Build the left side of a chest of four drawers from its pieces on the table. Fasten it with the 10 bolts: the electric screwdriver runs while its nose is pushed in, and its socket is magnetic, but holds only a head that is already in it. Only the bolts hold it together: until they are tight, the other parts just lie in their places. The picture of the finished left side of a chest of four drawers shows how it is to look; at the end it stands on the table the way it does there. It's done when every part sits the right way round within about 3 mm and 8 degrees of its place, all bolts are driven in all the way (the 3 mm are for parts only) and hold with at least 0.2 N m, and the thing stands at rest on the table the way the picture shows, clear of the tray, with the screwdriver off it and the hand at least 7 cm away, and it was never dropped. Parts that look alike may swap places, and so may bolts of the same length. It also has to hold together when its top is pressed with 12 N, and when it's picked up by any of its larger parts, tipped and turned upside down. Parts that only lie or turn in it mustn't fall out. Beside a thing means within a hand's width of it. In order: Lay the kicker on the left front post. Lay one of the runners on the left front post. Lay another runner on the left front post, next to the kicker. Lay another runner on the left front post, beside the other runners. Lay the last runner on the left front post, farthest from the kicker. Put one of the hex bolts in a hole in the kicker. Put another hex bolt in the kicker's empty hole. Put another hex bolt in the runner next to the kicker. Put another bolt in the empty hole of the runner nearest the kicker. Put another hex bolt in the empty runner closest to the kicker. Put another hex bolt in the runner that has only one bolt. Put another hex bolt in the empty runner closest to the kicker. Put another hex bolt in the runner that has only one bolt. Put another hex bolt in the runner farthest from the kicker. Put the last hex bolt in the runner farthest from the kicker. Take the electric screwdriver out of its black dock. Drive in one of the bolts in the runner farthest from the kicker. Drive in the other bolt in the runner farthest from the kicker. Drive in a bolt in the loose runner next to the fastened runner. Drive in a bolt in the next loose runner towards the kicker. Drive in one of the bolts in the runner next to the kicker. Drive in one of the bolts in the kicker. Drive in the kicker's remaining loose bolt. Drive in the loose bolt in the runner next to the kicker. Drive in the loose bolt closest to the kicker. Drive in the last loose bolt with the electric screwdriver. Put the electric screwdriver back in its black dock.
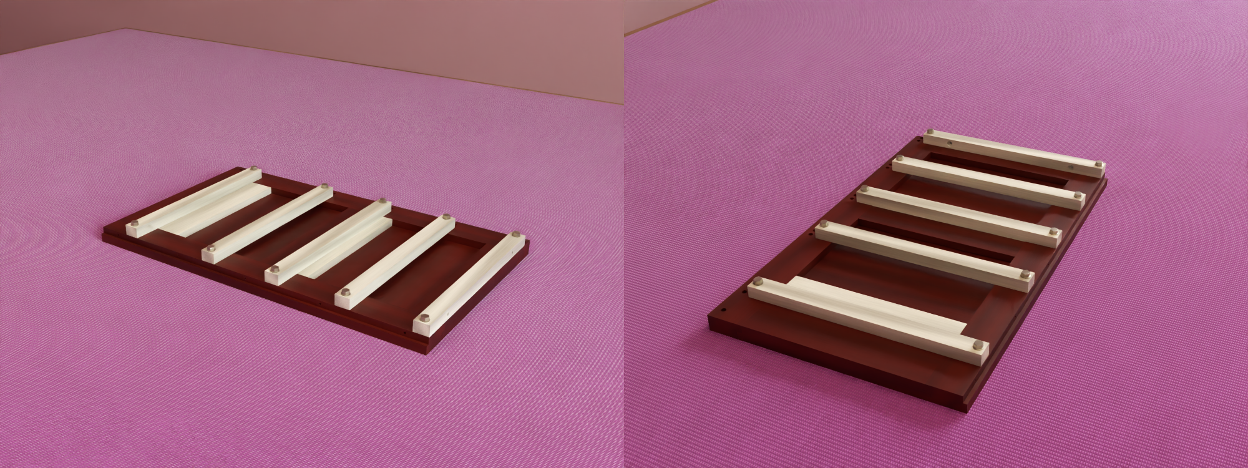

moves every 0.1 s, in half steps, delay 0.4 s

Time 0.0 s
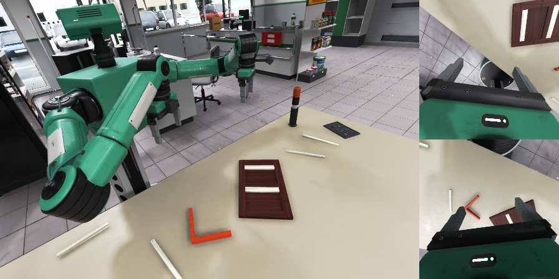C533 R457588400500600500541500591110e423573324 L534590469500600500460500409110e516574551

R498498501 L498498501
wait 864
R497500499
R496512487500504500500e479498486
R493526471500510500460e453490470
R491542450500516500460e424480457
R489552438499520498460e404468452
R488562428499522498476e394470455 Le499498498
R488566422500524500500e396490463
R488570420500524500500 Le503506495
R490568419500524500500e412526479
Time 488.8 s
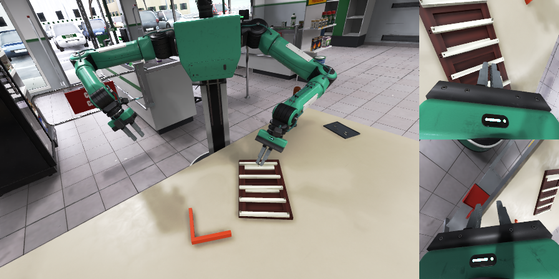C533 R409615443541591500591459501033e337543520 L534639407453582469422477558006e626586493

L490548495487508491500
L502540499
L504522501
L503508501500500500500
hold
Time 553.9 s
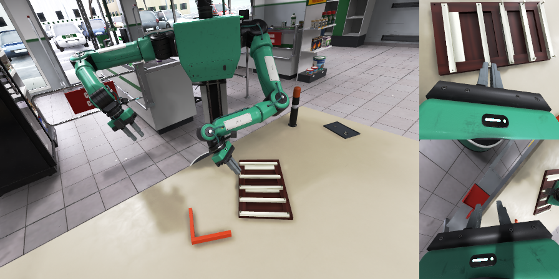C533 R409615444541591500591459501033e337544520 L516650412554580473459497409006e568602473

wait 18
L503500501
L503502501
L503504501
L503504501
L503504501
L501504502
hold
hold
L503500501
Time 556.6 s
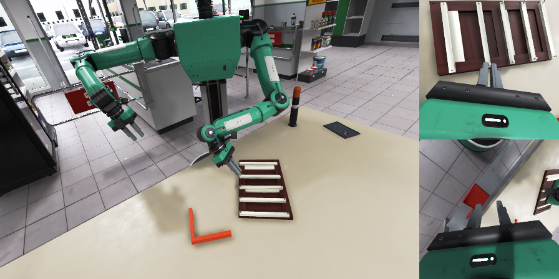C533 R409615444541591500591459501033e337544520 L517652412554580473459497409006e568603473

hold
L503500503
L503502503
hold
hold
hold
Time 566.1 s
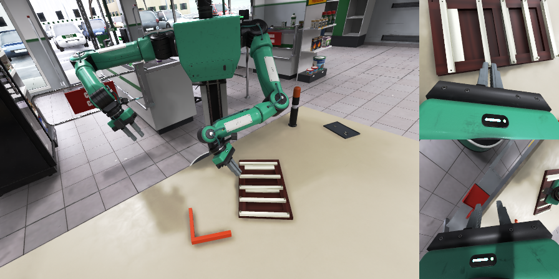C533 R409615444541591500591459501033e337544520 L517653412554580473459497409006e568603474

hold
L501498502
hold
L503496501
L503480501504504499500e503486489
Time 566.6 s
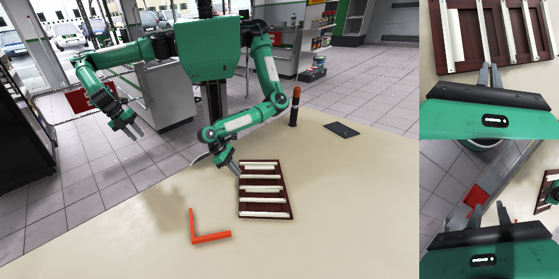C533 R409615444541591500591459501033e337544520 L517653412554580473459497409013e567603474

L503456501506510498500
L511442496509518495500
L525444492514526491500
L543458483518530490500
L557476476519530492500
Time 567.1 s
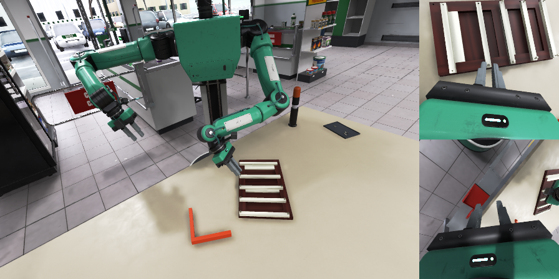C533 R409615444541591500591459501033e337544520 L517650412554580473457499410013e568602473

L568488475519532492500e555466489
L568494477518532490500
L572498488518532490500
L572498503518532490500
L573498513518532490500
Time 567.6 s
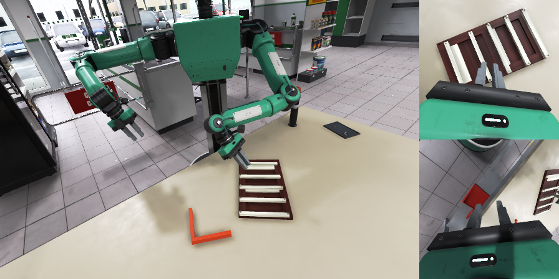C533 R409615443541591500591459501033e337544520 L528639406552580471434516427013e581593468

L573500519516532491500e568474517
L572500524515532489500
L569498527517530488500
L568500529517530488500
L568500529516532491500
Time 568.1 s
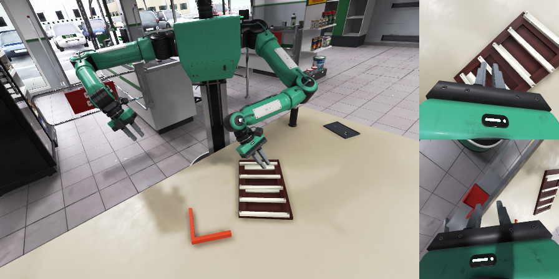C533 R409615444541591500591459501033e337544520 L547639407551580468418534453013e599586471

L569500533516532491500
L567500534517532488500e560466532
L565500534517530486500
L565498534515530489500
L566500538515532489500
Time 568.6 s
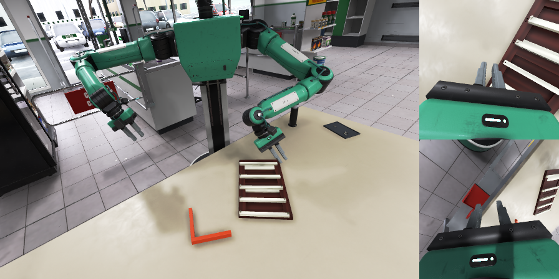C533 R409615444541591500591459501033e337543520 L566639414549580465413547485013e618580480

L566498538515532489500
L566500536517530486500
L564502537517530486500
L562500537515532487500e544464547
L564498537515532487500
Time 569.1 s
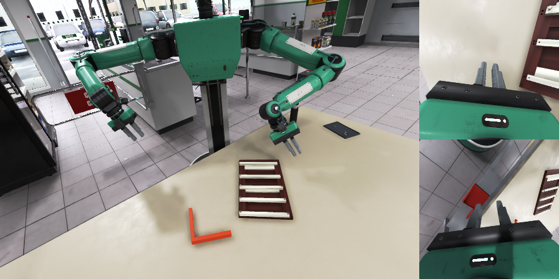C533 R409615444541591500591459501033e337544520 L581640422548580463419556515013e630573488

L564500539515532487500
L563500541515530487500
L562498539515530487500
L562498539515532487500
L562498539515532487500
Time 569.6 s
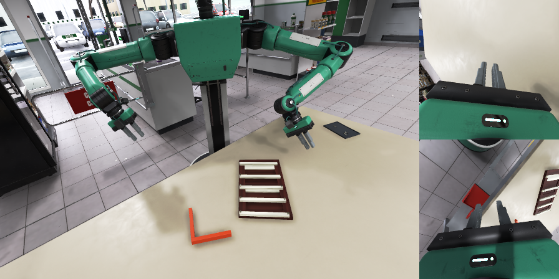C533 R409615444541591500591459501033e337544520 L600640432546579460438561549013e645562505

L561500542515532487500
L561500542513530488500
L562500544514530485500
L562498544514532485500
L560498544512532486500
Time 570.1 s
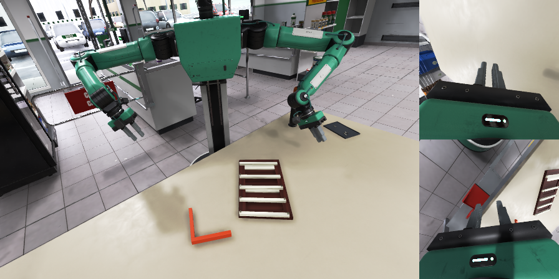C533 R409615444541591500591459501033e337544520 L617640443544579458464559572013e654553522

L560498546514532485500
L558500547514532485500
L557498547512532486500
L557498547512532486500
L557498547514530483500
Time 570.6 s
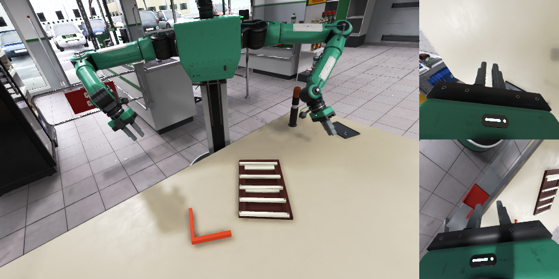C533 R409615444541591500591459501033e337544520 L634640454542579456495551586013e658545540

L555500550514532483500
L549500552512532486500
L546500555512530486500e493472552
Re501500497 L541498558512530484500
L533498565512532484500e489470547
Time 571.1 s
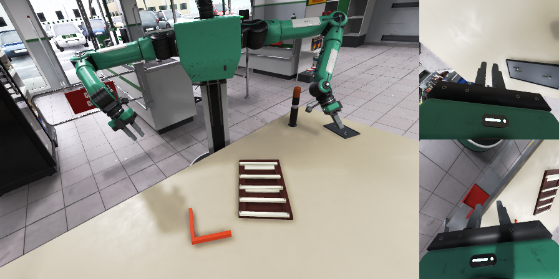C533 R409615444541591500591459501033e337544520 L649640466540579453528538588013e658536555

L522500571512532484500
L510506572512530484500
L505510572512530484500
L502520568512532484500
L502536547512532484500e500506506
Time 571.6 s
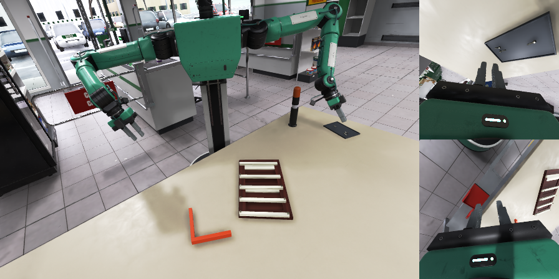C533 R409615444541591500591459501033e337545520 L659641483538579451558521579013e656527569

L499550525510528484500
L499550509505518490500
L499542504503510495500
L501522502
hold
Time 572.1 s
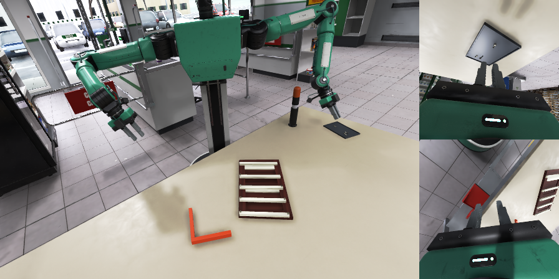C533 R409615444541591500591459501033e337544520 L660648497535578449580503560013e655526572

L501498502
hold
hold
hold
hold
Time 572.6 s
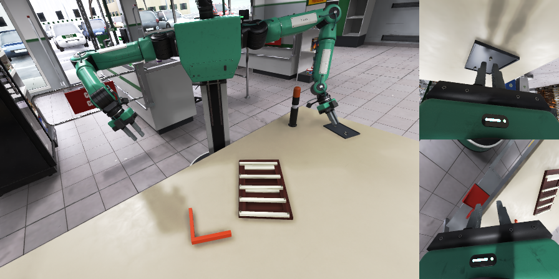C533 R409615444541591500591459501033e337544520 L660654497535578448583501556013e656530568

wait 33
L499502503
L497506503500502500500
L497510503
L499510503
L498508501
L498506501
L499504503
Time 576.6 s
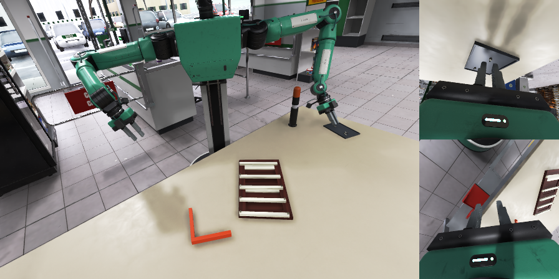C533 R409615444541591500591459501033e337544520 L660655497534578448583501556013e657531567

L501504502
L501504502
hold
L501498502
hold
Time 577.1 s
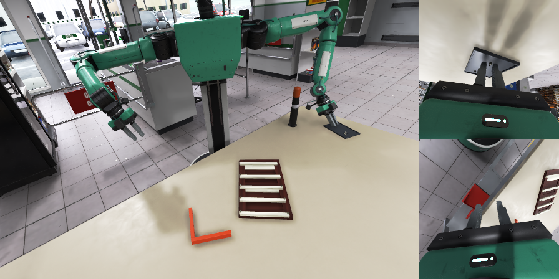C533 R409615444541591500591459501033e337544520 L660658497534578448583501556013e657532565

hold
hold
hold
hold
hold
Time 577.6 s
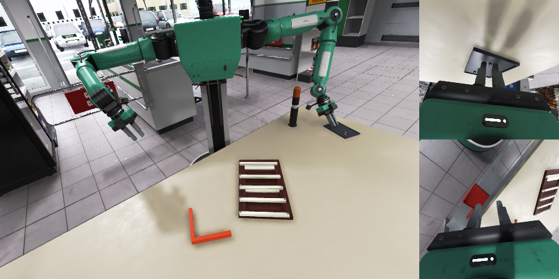C533 R409615444541591500591459501033e337544520 L660658497534578448583501556013e657532565

L498500501500500500496
hold
L499498503500500500497
hold
hold
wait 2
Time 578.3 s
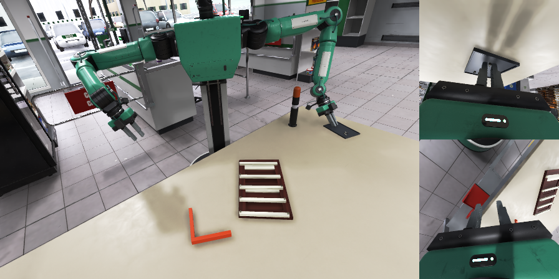C533 R409615444541591500591459501033e337544520 L660658497534578448583501556006e657532565

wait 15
L500496500
L500478500501500502500
L496458501500498506500
L480448489501494516500
L461446468500492527500
L440456447502490533500
L426472435502488533500
L420482431504488534500
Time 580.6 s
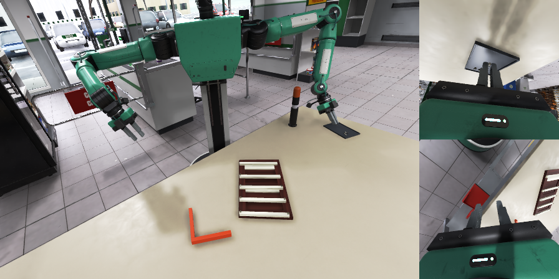C533 R410615443541591500591459501033e337544520 L659652497532580449582503557006e656527570

L419484429505488536500
L418486431506486534500
L418486431506486534500
L419488429508486533500
L421490428510486532500
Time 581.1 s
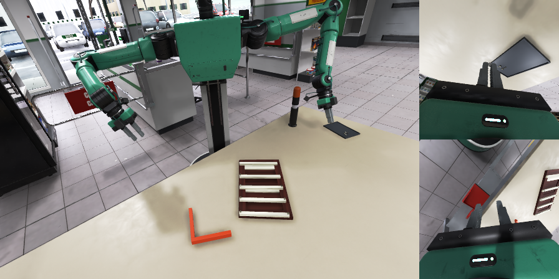C533 R409615443541591500591459501033e337544520 L641643481512588454571525565006e657525562

L421490426511486534500
L421490428513486534500
L419492429514486531500
L419492429514486531500
L419492429516486531500e487560424
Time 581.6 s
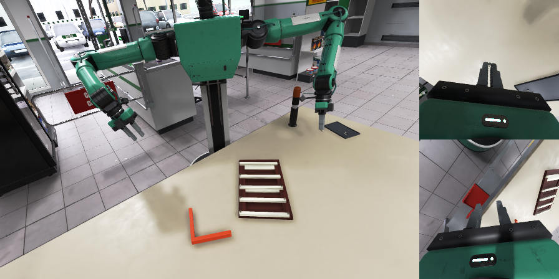C533 R409615444541591500591459501033e337544520 L622641464492591460554537575006e658534552

L420494431517486528500
L419494429517486528500
L420498431518486530500
L422498430519488528500
L422498430521488527500
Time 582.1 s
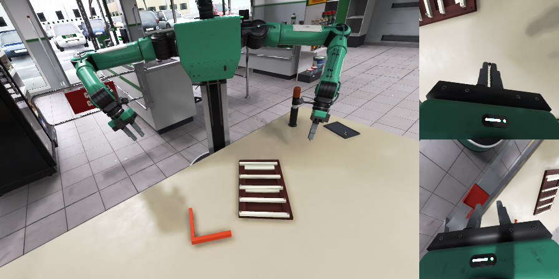C533 R409615444541591500591459501033e337544520 L598639442467590471529539587006e656554531

L419498429523488526500
L419500427523488526500e443546411
L424504429522488525500
L431510433522490523500
L453528456520492519500
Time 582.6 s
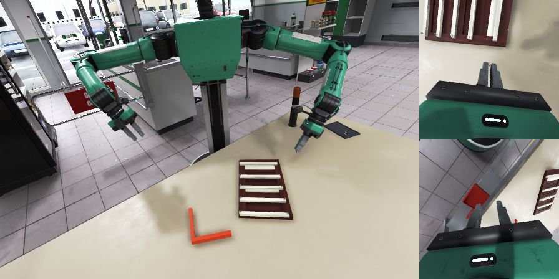C533 R409615444541591500591459501033e337544520 L576639423447583483509526596006e645569509

L475544479515494514500
L492546496509496508500
L501538502503498503500
L503520501
hold
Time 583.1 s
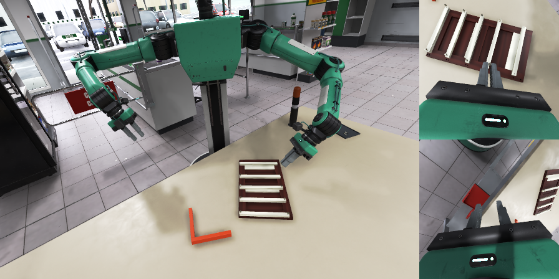C533 R409615443541591500591459501033e337544520 L559642407433574494498507600006e632578494

hold
hold
hold
hold
hold
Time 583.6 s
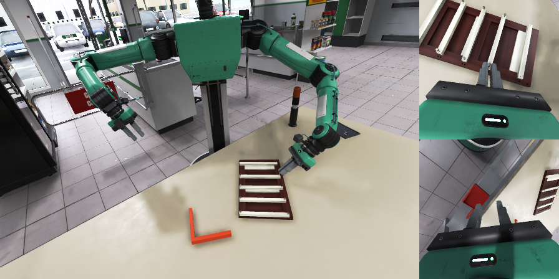C533 R409615444541591500591459501033e337544520 L558651406430572496496503600006e628583492

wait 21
L501502502
L501504502
L501506502
L501504502
L501502502
L501502502
hold
